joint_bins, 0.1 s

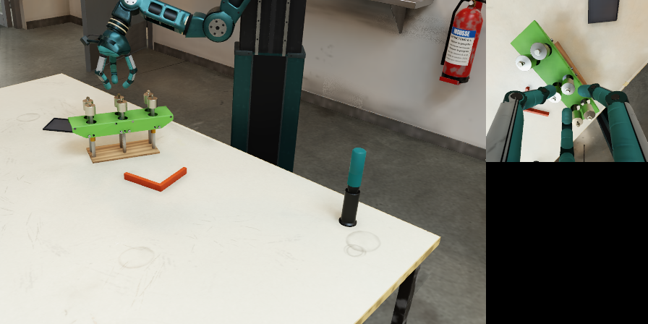R joints 94 23 85 31 -82 130, 105 -472 986, 0 0 -100, -75 66 0, 42, tips 0 -29 153, 25 15 152, -25 14 152. Torso joints 835. Base. Camera 1713 -118 1572, -89 2 -46, 0 100 5

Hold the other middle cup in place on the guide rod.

128 127 126 128 131 126 73 128 128 128 128 128 128 128 128 128 128 128 128 128
